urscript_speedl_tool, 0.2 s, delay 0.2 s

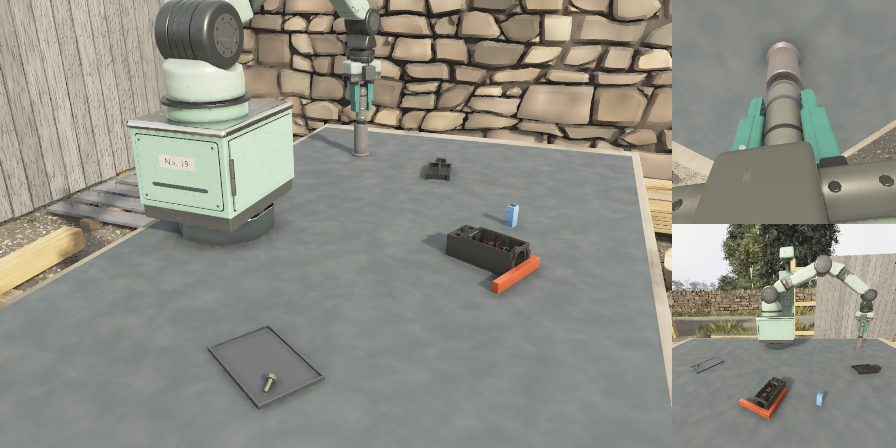R 67 338 1595, -1 100 1, -87 0 -50, 30. Camera 476, 0 40 92, 100 1 0

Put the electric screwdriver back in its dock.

speedl(in_tool([0.000, 0.000, 0.000, 0.00, 0.00, 0.00]), a=5)
rq_move(97)
